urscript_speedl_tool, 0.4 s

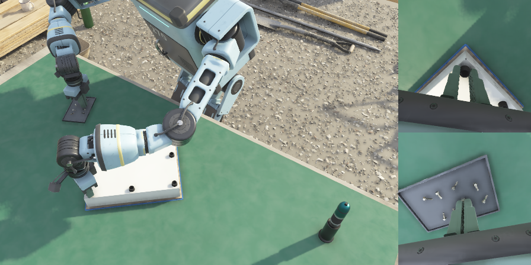R -486 1044 1055, 4 100 -1, 26 0 97, 2. L -357 979 592, 0 100 0, -65 0 76, 17. Base. Camera 1819, 0 76 65, 100 0 0

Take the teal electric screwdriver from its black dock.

speedl(in_tool([0.001, 0.000, 0.000, 0.00, 0.00, 0.00]), a=5) # right
rq_move(255) # right
speedl(in_tool([0.000, 0.000, 0.007, 0.00, 0.00, 0.00]), a=5) # left
rq_move(180) # left
set_base([0.000, 0.000, 0.000])
